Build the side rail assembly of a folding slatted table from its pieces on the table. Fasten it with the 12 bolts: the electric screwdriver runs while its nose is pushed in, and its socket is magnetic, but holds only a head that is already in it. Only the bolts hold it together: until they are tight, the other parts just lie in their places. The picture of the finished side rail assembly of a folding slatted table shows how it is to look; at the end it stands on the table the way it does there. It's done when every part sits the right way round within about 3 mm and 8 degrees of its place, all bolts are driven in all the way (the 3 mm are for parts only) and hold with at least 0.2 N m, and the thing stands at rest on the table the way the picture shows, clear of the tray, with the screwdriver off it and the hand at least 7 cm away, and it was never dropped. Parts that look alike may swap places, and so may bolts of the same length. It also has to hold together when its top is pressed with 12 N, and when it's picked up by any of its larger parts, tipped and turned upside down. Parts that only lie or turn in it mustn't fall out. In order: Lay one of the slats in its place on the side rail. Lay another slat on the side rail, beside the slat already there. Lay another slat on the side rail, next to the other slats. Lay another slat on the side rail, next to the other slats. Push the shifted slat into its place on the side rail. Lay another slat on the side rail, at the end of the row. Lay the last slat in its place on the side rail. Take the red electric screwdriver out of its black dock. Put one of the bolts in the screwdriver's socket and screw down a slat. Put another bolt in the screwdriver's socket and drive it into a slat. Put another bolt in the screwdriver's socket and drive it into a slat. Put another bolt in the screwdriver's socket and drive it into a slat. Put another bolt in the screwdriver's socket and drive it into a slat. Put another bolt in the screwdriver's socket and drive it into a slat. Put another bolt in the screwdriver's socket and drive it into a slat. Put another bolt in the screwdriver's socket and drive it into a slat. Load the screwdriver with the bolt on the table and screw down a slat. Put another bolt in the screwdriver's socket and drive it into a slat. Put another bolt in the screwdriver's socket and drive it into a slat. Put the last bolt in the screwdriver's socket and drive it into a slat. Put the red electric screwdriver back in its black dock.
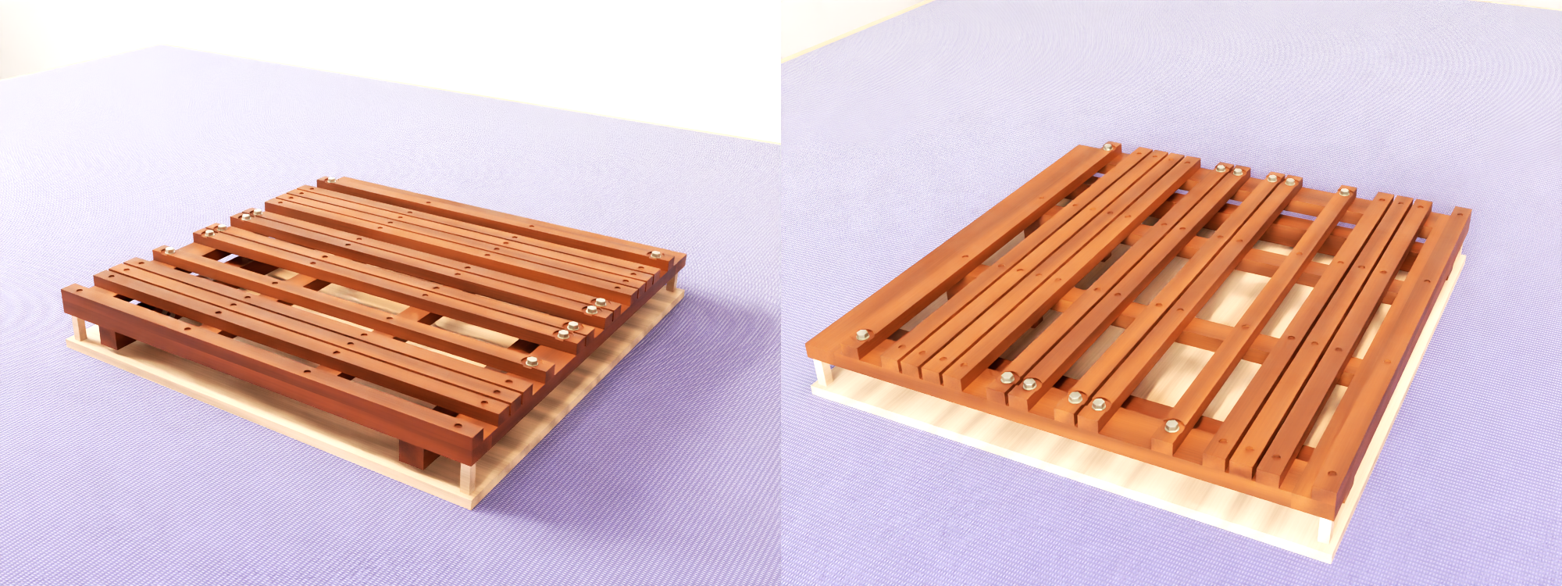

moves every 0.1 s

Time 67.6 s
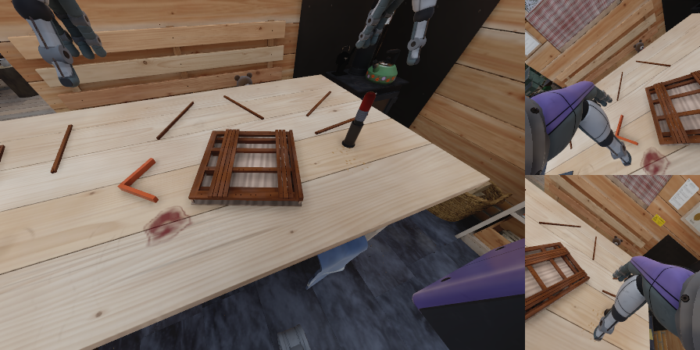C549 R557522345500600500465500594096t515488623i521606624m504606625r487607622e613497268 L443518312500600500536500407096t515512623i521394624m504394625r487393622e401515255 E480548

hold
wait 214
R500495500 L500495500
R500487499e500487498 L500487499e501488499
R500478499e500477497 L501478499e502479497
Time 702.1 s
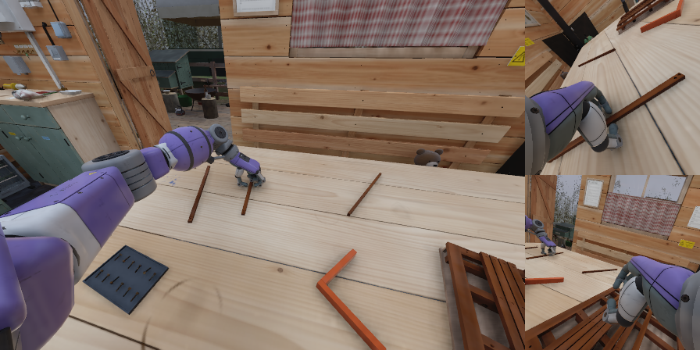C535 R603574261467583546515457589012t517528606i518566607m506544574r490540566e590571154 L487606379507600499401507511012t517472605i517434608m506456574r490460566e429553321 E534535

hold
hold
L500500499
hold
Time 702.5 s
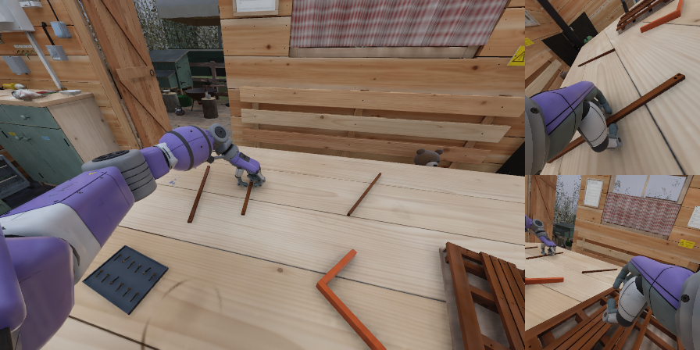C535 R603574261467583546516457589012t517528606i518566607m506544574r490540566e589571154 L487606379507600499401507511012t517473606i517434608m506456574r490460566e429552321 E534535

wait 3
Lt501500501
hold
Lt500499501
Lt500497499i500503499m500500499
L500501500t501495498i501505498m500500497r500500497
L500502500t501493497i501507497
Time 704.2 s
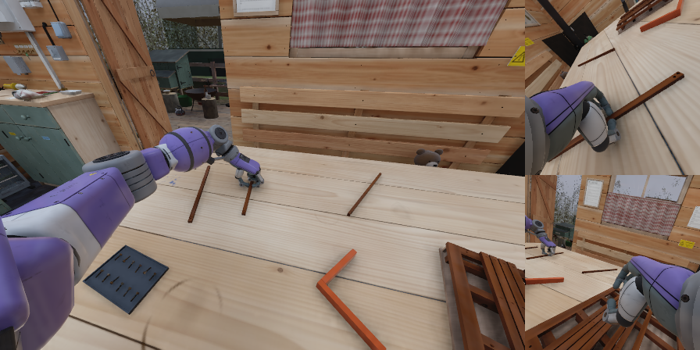C535 R601574259467583546515457589012t517528606i518566607m506544574r490540566e588571152 L485607377507600499401507510000t518464604i519442606m506456565r490459557e427553318 E534535

Lt500494499i500506498m500499498
Lr500499499
Lm500499499r500499499
Lr500499499
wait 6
Li501506497
hold
L500503500
L500499500
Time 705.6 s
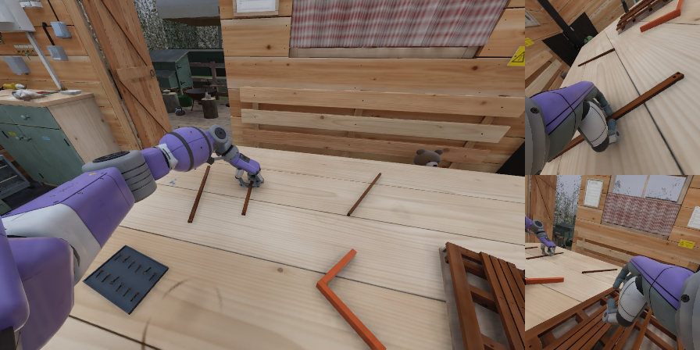C535 R601574259467583546515457589012t517528606i518566607m506544574r490540566e588571152 L485607377507600499401507510001t518464604i518442606m506455563r490457556e427553318 E534535

L500494500t501495499
L500490500t500494499i501507497
L500490500
Lt500493498
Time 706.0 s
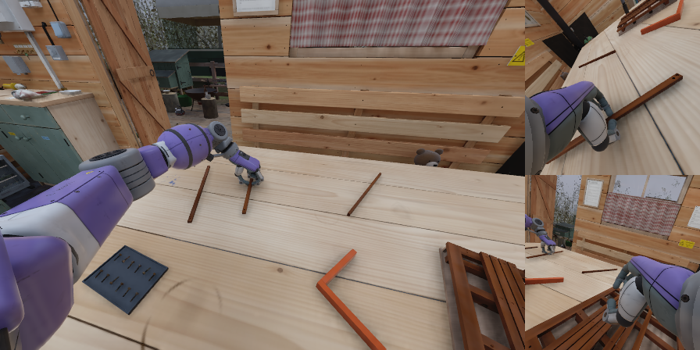C535 R603574261467583546516457589012t517528606i518566607m506544574r490540566e589571154 L487604379507600499401507511001t518464606i518442607m506455563r490457556e428552321 E534535

L500498501t501493497
Li502508496
hold
hold
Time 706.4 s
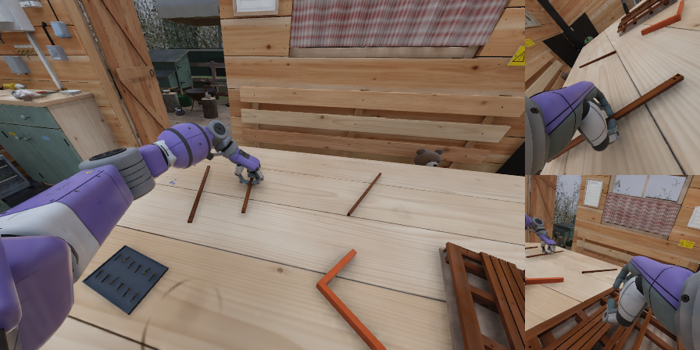C535 R603574261467583546516457589012t517528606i518566607m506544574r490540566e589571154 L487603379507600499401507511000t518464606i519442607m506455563r490457556e428552321 E534535

hold
hold
hold
R500498500 L500498500
R500492500e499498502 L501492500e503502498
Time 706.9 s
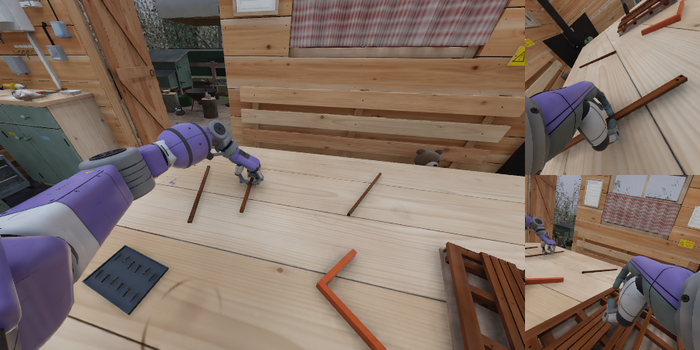C535 R603574261467583546516457589012t517528606i518566607m506544574r490540566e590571154 L487603379507600499401507511000t518464606i519442608m506455563r490457556e428551321 E534535

R500484500e498493504 L500484500e506500496
R500477500e497485504 L500478500e508493495
R500473500e498479503 L500473500501500500500e509486496
R500470500e498475503 L500469500e510481496
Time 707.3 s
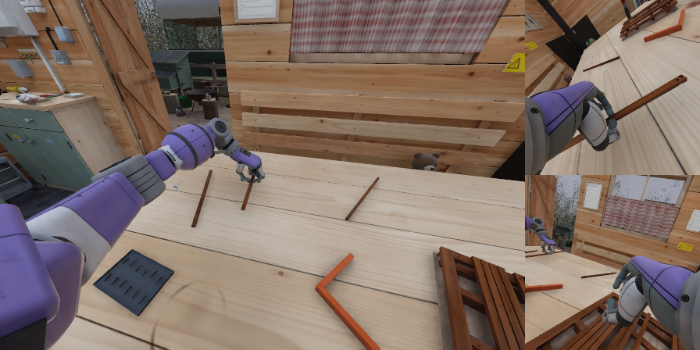C535 R605568259468583546516457589012t517528606i518566607m506544574r490540566e592569153 L491597378507600499401507512000t518464606i520442608m506455563r490457556e434553318 E534535

R500469500500500500500e497473502 L500468500e511477496
R500468500e496472503 L500469500e513475496
R500471500e495473504 L500472499e514476495
R500476500e493476504 L500477499e514479494
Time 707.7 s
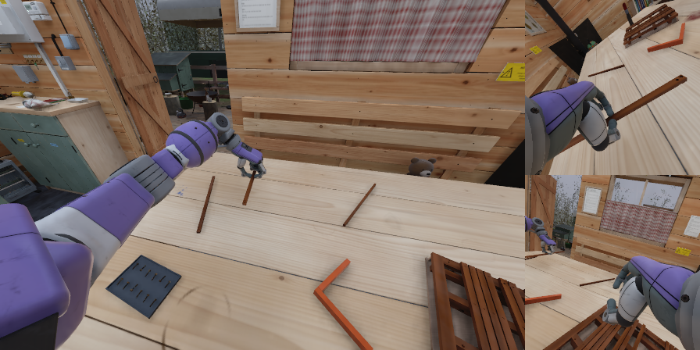C535 R603566267467582546515456589012t517528606i518566607m506544574r490540566e592570162 L488595386507600499401507511000t518464606i520442608m506455563r490457556e435556325 E534535

R500484500e492482504 L500484499e515484494
R500492500e492490504 L500493499500500501500e514490495
R500499500
hold
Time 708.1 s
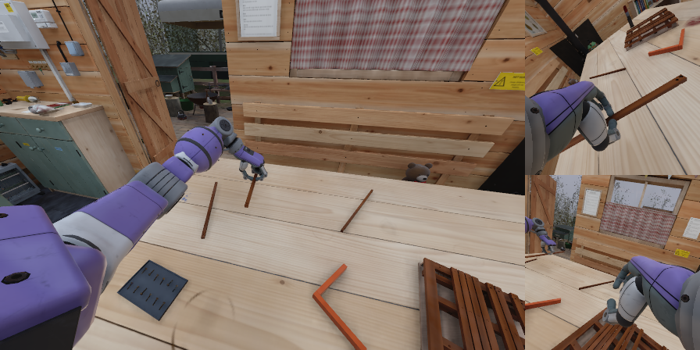C535 R609570265467583546515456589012t517528606i518566607m506544574r490540566e596574161 L493600383506600499401506511000t518464606i520442608m506455563r490457556e445560321 E534535

R500501500 Lt501493497
L500498500
hold
hold
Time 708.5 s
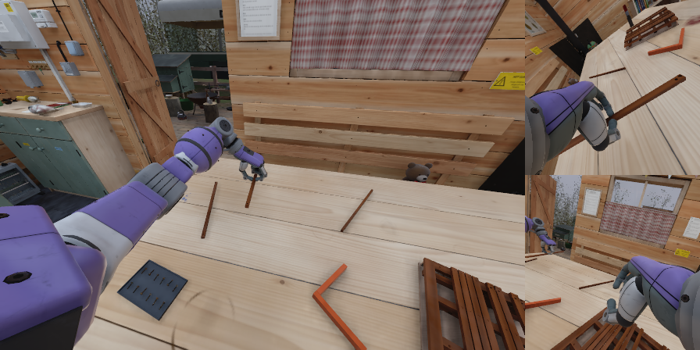C535 R605571261468583546516457589012t517528606i518566607m506544574r490540566e590574156 L490600379506600499401506512000t518464606i520442608m506455563r490457556e440560318 E534535

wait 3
Rt500498502i499502504m500500502
Rt501491511i499512513m499502516
Rt502476518i501527518m498515537
Rt502469515i505533512m499547547
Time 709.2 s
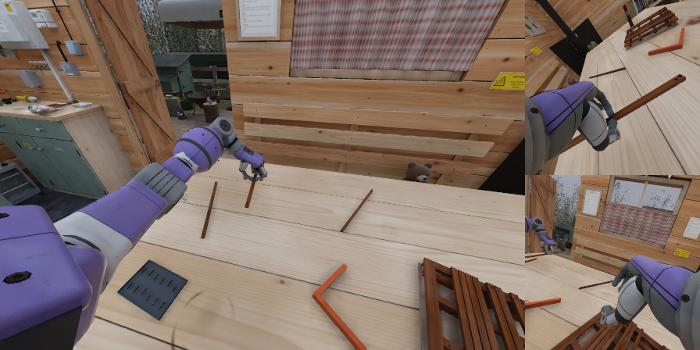C535 R605570261468583546516457589041t519512621i517587625m505550602r490540566e590574156 L490600379506600499401506512000t518464606i520442608m506455563r490457556e440560318 E534535

Rt500471506i506522504m501558534
Rt497483499i505509499m502541514
Rt496492498i503505498m502523500
Ri502504499
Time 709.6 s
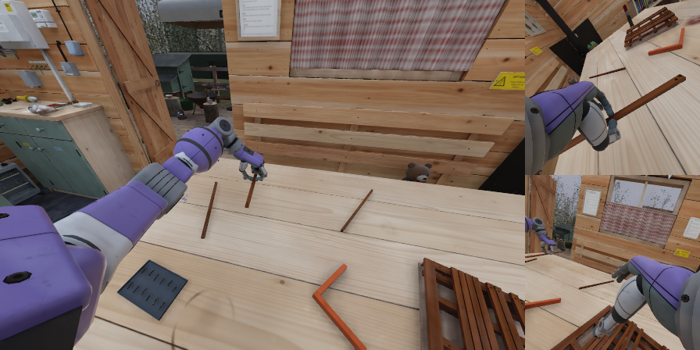C535 R605570261468583546516457589096t516489623i523604625m506603626r490540566e590574156 L490600379506600499401506512000t518464606i520442608m506455563r490457556e440560318 E534535

Ri501503499m500506499
hold
hold
hold
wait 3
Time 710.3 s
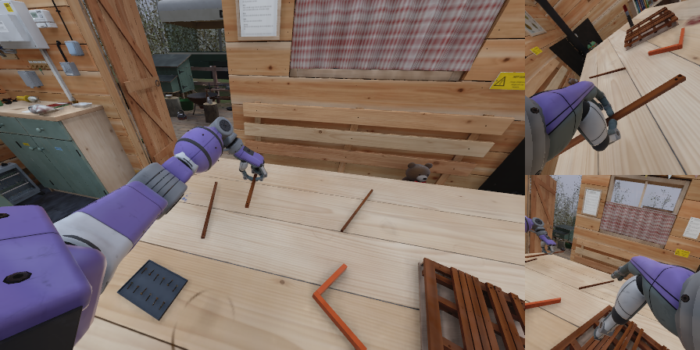C535 R605570261468583546516457589096t515488623i524602626m506606625r490540566e590574156 L490600379506600499401506512000t518464606i520442608m506455563r490457556e440560318 E534535

Lt502493497
hold
hold
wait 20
Rt500502501i500501499m500497500
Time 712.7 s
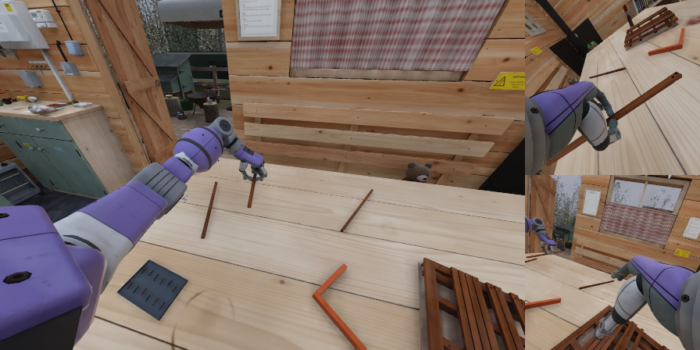C535 R605570261468583546516457589096t515488623i524602626m506606625r490540566e590574156 L490600379506600499401506512000t519464606i520442607m506455563r490457556e440560318 E534535

R499500503500500502500t500501500i500503499m500498500 L502497498499499498500
R497501507501500504500t500503501i500502499 L505493496497497496500
R493501513502500507500t500505501m500499500 L511489491494495493500
R489500519503500511500t500509502i500499500m500496501r500500499 L519486485491492488500
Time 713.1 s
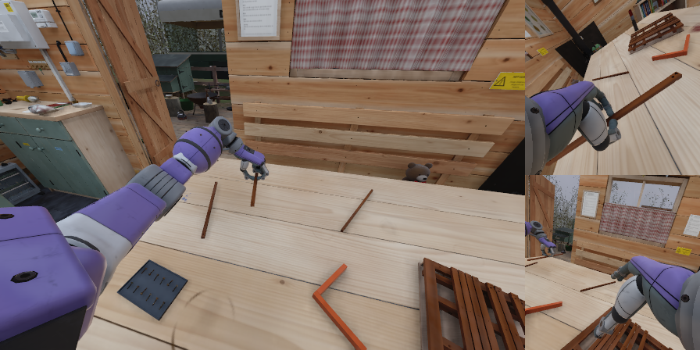C535 R603571264463580547518456588096t515491624i523600626m506604625r490540566e591575158 L492597377512599495401512507000t519464606i520442607m506455563r490457556e439562317 E534535

R487499524504501513500t500520503i500495501m500490501r500501498 L524485480489490485500
R485500528504501515500t501534501i499488502m500482500r500500497 L525485478488489484500
R485500529504500516500t501532500i500489502m500484500r500500497 L525485478487490485500
R485500529505500516500t502534493i500486499m500483498r500500497 L525486478486490485500
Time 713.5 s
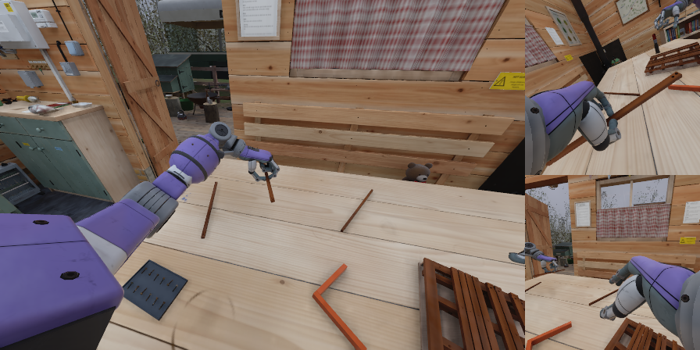C535 R597570275447568551528457586049t516522626i522585629m506588625r490540563e591579167 L504591368534592483406532489000t519464606i520442607m506455563r490457556e435570312 E534535

R485500528505500516500t499487498i501501497m500497500r500500503 L526486478485490485500
R486501528504500516500t499480499i501500496m500500501 L527485477484490485500
R486501529504500516500t499477501i501504497m500502500 L527484476483491485500e504523483
R485501530504500516500t500496500i500503499m500499500 L527485476483492486500
